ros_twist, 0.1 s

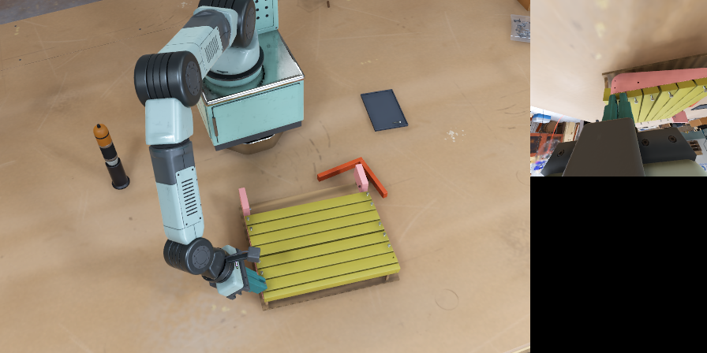R 514 -147 75, 7 56 -83, -99 13 0, 6. Camera 1105 -281 1219, -60 17 -78, 33 94 -5

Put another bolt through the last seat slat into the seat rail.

twist: {linear: {x: -0.002, y: 0.003, z: -0.001}, angular: {x: 0.00, y: 0.00, z: 0.00}}
gripper: {position: 0.011}
